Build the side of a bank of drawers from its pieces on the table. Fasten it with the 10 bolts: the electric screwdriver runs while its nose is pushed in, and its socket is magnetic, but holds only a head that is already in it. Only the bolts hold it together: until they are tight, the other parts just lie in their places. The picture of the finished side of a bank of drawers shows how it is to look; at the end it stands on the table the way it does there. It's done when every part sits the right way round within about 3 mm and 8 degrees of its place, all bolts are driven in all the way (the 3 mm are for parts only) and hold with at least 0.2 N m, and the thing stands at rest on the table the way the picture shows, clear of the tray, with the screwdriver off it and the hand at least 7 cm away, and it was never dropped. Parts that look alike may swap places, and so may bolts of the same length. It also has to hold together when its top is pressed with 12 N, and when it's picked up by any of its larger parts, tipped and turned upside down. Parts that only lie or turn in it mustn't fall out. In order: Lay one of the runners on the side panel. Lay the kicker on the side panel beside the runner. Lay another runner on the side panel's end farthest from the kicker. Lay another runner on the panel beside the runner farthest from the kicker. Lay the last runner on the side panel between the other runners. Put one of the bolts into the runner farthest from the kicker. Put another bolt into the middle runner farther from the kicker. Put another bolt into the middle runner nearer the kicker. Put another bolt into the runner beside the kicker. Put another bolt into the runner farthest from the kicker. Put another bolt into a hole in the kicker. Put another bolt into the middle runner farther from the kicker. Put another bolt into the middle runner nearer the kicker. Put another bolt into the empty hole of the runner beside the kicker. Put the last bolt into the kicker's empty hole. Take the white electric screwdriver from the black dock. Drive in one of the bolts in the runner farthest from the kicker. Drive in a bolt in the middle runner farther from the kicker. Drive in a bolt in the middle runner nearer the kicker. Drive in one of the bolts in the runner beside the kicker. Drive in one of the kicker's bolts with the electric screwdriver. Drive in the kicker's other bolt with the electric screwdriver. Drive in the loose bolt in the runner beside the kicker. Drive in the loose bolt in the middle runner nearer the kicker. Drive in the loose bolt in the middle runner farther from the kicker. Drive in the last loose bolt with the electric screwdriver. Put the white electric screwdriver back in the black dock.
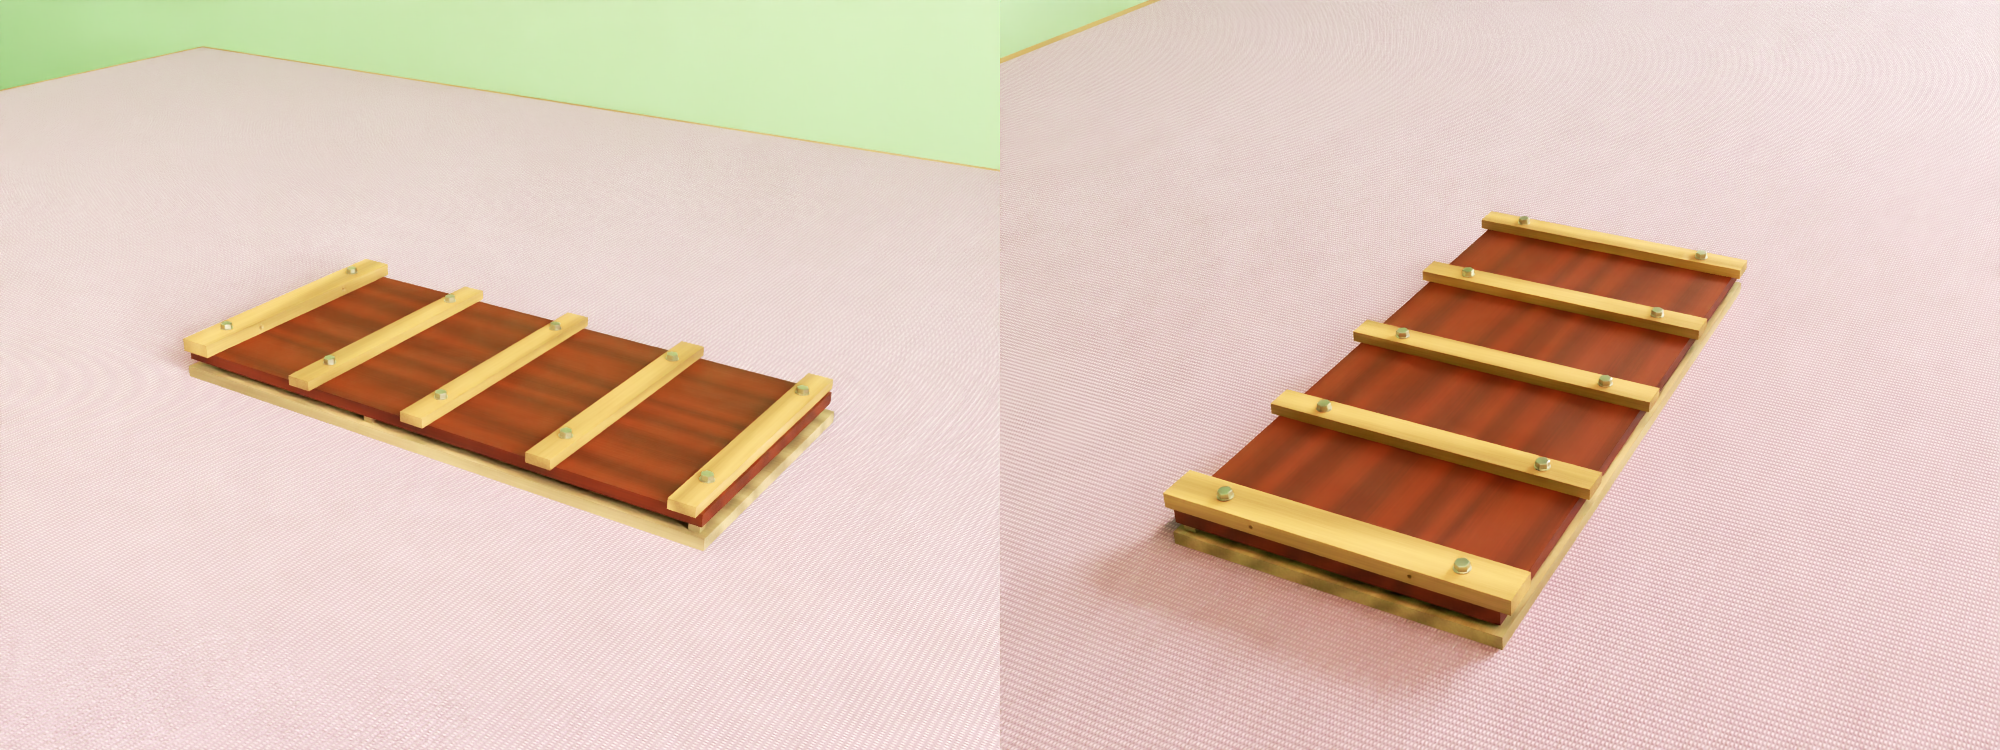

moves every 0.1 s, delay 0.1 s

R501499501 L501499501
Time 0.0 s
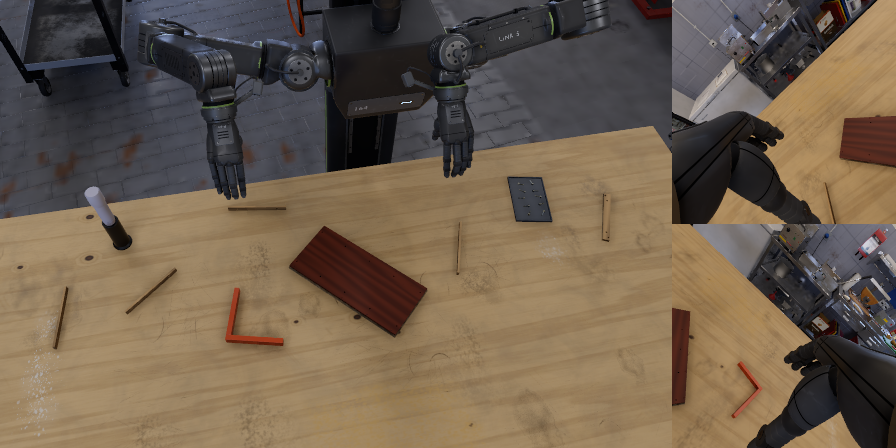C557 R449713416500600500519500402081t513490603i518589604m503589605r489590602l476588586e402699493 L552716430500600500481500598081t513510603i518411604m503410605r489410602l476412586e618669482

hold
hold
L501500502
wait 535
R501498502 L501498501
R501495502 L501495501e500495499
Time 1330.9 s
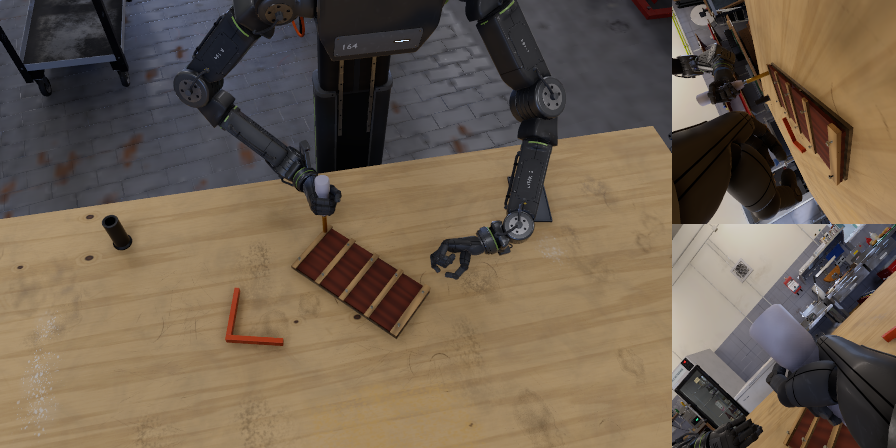C557 R503762433594493467467487407000t530554586i517530559m505530559r492525556l483524554e415730497 L558781396449542425582495442004t515473590i515448592m505464562r491466556l482467550e611722476

R493500494506501500500
R492500489509501499500
R491502485513500498500
R489504480517500497500i501508485
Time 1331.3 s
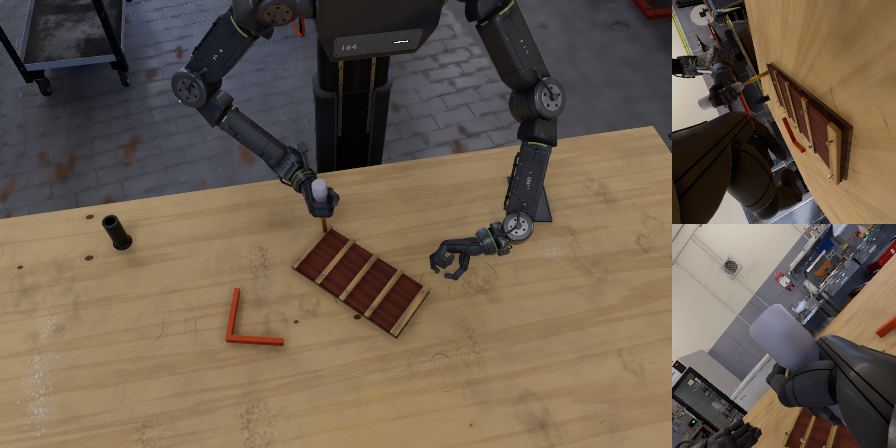C557 R501761430594492466465496406000t530554586i517530559m505530559r492525556l483524555e415730497 L558781395449542425582495442004t515473590i515448592m505464562r491466556l482467550e611722476

R488505477519500496500
R488506478519500496500
R488506480518500496500r499511486
R490503483515499497500
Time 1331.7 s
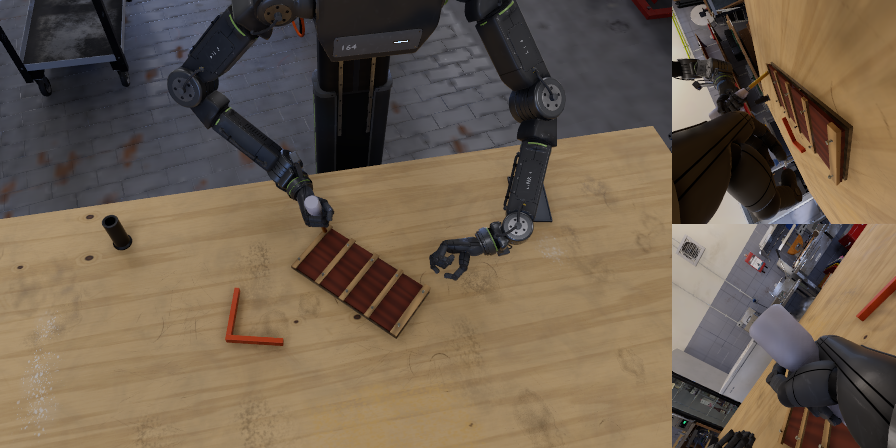C557 R498763421593493464466520408000t530554586i517530559m505530559r492525556l483524554e413728495 L558781395449542425582495442004t515473590i515448592m505464562r491466556l482467550e611722476

R492499487511499499500
R496493491505500501500
R502489496500500502500i501509486
R510486499495500504500
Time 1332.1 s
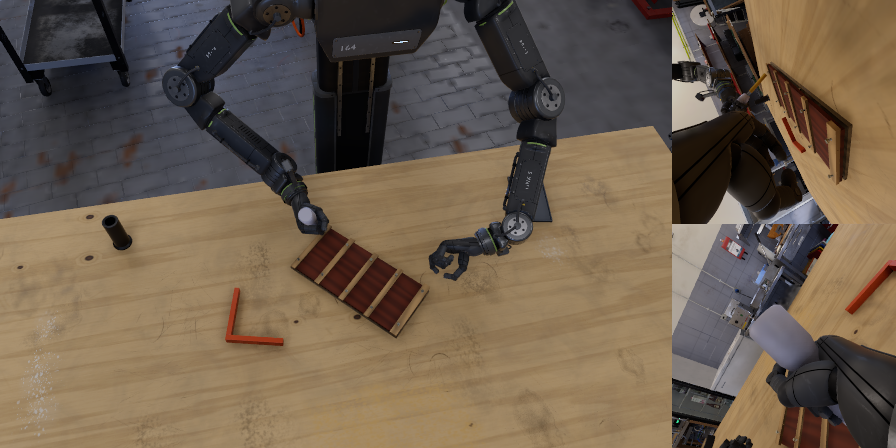C557 R496762417593494464467531411000t530554586i517530559m505530559r492525556l482524554e412727494 L558781395450542425582495442004t515473590i515448592m505464562r491466556l482467550e611722476

R517485503490500505500
R524485507485500507500
R529486510482500507500
R533487512481500508500
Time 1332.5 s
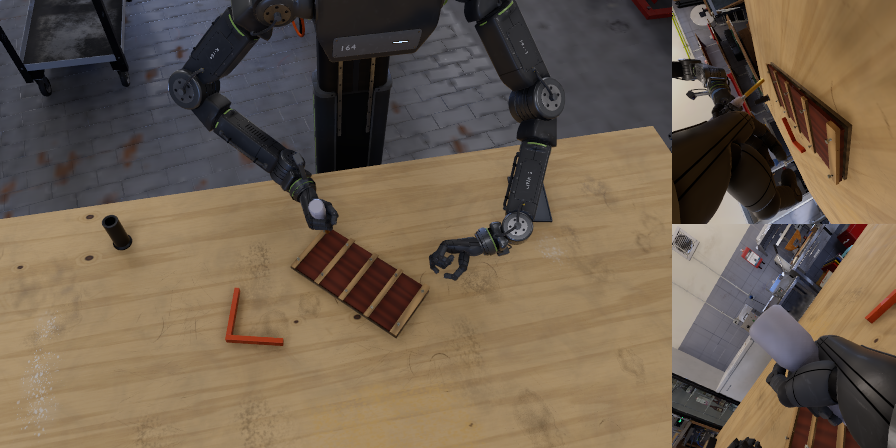C557 R503757418593495465466517408000t530554586i517530559m505530559r492525556l482524554e414729494 L558781395450542425582495442004t515473590i515448592m505464562r491466556l482467550e611722476

R533489512482500507500
R529493510484499506500m500508484
R523499508487499505500
R515505505492499503500
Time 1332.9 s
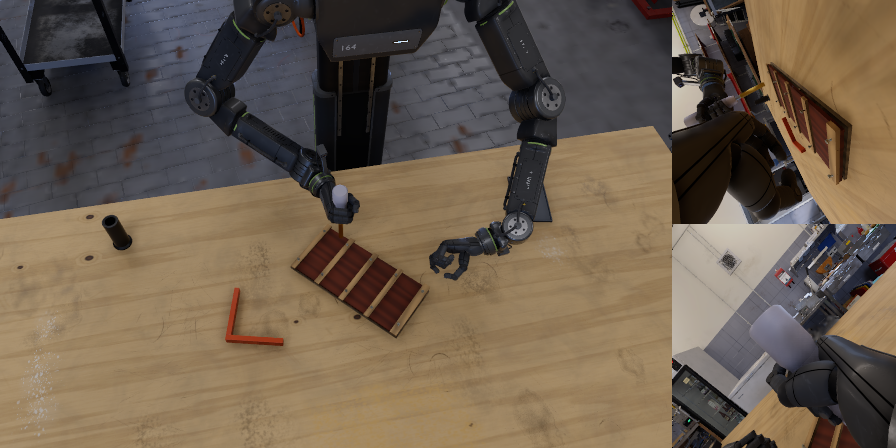C557 R514754421594495466465493406000t530554586i517530559m505530559r492525556l482524554e422735495 L558781395450542425582495442004t515473590i515448592m505464562r491466556l482467550e611722476

R508508503496500502500
R502508501i501509486
R500505501
hold
